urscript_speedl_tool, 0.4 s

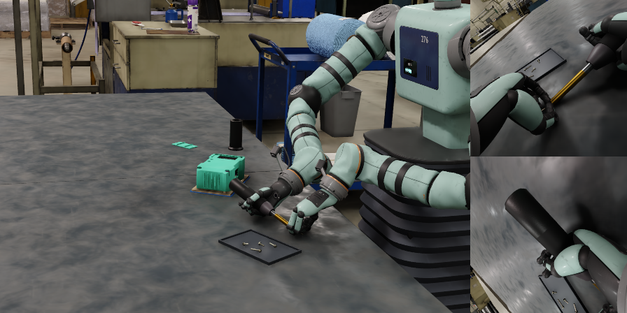R 37 522 1446, -70 -13 -70, -28 96 10, 0, tips 14 46 99, 21 41 104, 3 28 100. L 153 570 1393, -22 96 17, 71 3 70, 0, tips 15 -35 88, 16 -46 90, 6 -36 57. Base. Camera 566, 1 27 96, 100 -3 0

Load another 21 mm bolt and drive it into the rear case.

speedl(in_tool([-0.008, -0.002, 0.000, 0.00, 0.00, 0.00]), a=5) # right
rq_move(255) # right
set_thumb([0.000, 0.000, 0.000]) # right
set_index([0.000, 0.000, 0.000]) # right
set_middle([0.000, 0.000, 0.000]) # right
speedl(in_tool([0.000, 0.000, 0.000, 0.00, 0.00, 0.00]), a=5) # left
rq_move(255) # left
set_thumb([0.000, 0.000, 0.000]) # left
set_index([0.000, 0.000, 0.000]) # left
set_middle([0.000, 0.000, 0.000]) # left
set_base([0.000, 0.000, 0.000])
